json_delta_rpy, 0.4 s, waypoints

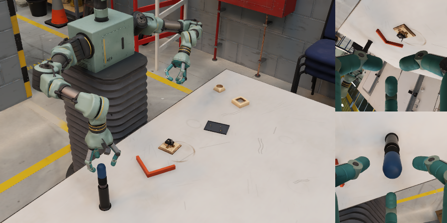R 538 -523 228, 0 0 -100, -82 -58 0, 68, tips 0 -42 146, 36 21 146, -37 21 146. L 368 134 208, 22 -73 -64, 25 68 -69, 26, tips 0 21 132, 19 -10 132, -18 -10 133. Base. Camera 1404 -1256 1204, -51 65 -56, 78 62 2

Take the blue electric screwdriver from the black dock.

{"right": {"position": {"x": 0.6, "y": -1.8, "z": -50.0}, "rotation": {"roll": -0.1, "pitch": 0.0, "yaw": -0.5}, "grip": 0.00, "thumb": {"thumb_x": 0.0, "thumb_y": 31.2, "thumb_z": -10.1}, "index": {"index_x": -36.2, "index_y": -20.6, "index_z": -15.5}, "middle": {"middle_x": 36.2, "middle_y": -20.5, "middle_z": -15.2}}, "left": {"position": {"x": 0.0, "y": 0.1, "z": 0.0}, "rotation": {"roll": -0.1, "pitch": 0.0, "yaw": 0.0}, "grip": 0.18, "thumb": {"thumb_x": 0.0, "thumb_y": -0.3, "thumb_z": -0.4}, "index": {"index_x": 0.7, "index_y": -0.1, "index_z": 0.1}, "middle": {"middle_x": 0.1, "middle_y": 0.0, "middle_z": 0.1}}, "base": {"forward": 0.0, "left": 0.1, "turn_left": 0.0}}
